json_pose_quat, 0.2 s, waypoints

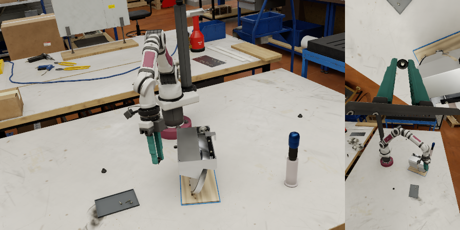R 473 -229 198, 18 -1 -98, -58 81 -12, 21. Camera 1382 -471 818, -85 29 -45, 37 92 -10
{"arm": {"position": [0.473, -0.229, 0.198], "rotation": [0.084, -0.310, 0.947, -0.034], "gripper": 0.021}}

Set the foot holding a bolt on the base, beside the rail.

{"arm": {"position": [0.507, -0.200, 0.222], "rotation": [0.101, -0.292, 0.950, -0.039], "gripper": 0.000}}
